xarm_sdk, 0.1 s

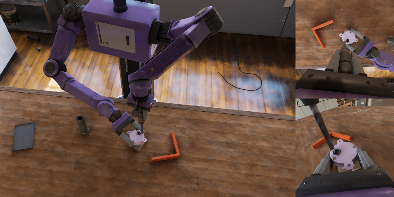R 472 223 802, 35 87 -34, 93 -37 0, 68. L 453 244 977, 0 0 -100, -3 -100 0, 31. Base. Camera 1067 488 1923, -58 -20 -79, -33 95 0
right.set_servo_cartesian([471.5, 223.3, 802.5, 179.9, -69.9, 68.5])
right.set_gripper_position(613)
left.set_servo_cartesian([453.4, 244.1, 976.8, -179.9, 0.3, -1.5])
left.set_gripper_position(278)
base.move(0.0, 0.0, 0.0)

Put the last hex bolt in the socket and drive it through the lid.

right.set_servo_cartesian([471.4, 223.3, 803.3, 179.8, -70.0, 68.6])
right.set_gripper_position(552)
left.set_servo_cartesian([453.2, 244.5, 971.7, -180.1, 0.4, -1.6])
left.set_gripper_position(0)
